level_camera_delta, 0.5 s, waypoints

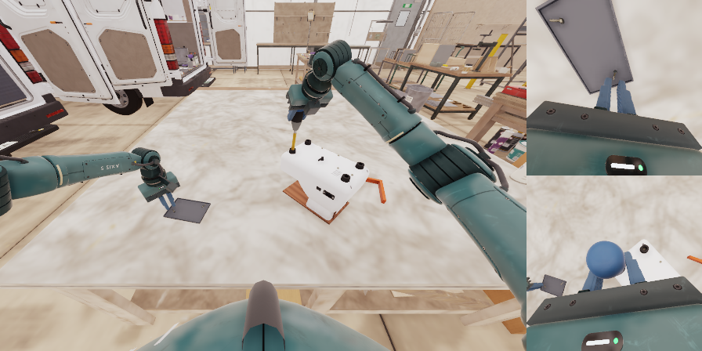R 109 217 557, -16 79 60, 97 1 25, 36. L -352 508 435, 0 100 0, -70 0 -71, 12. Base. Head 0 40. Camera 544, 0 64 77, 100 0 0

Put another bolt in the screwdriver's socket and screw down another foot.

R500507501500500500490 L501501500500500500500 B500500500
